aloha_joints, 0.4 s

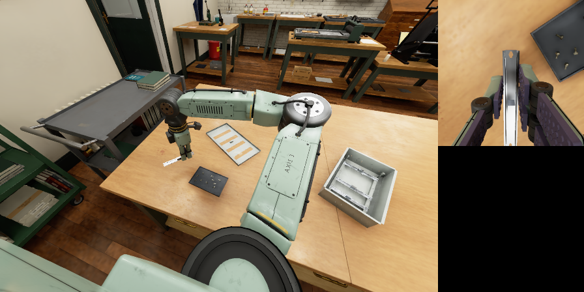R joints 19 105 -89 114 105 -85 -43, 574 280 854, 0 1 -100, -68 -73 -1, 15. Torso joints 608. Base. Head 17 47. Camera 232 23 1337, 65 20 -73, 29 -96 0
[0.340, 1.840, -1.549, 1.989, 1.826, -1.476, -0.753, 0.13, 0.608, 0.000, 0.000, 0.000, 0.298, 0.822]

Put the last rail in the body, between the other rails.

[0.617, 1.895, -1.550, 2.097, 1.866, -1.427, -0.317, 0.07, 0.608, 0.000, 0.000, 0.000, 0.298, 0.822]
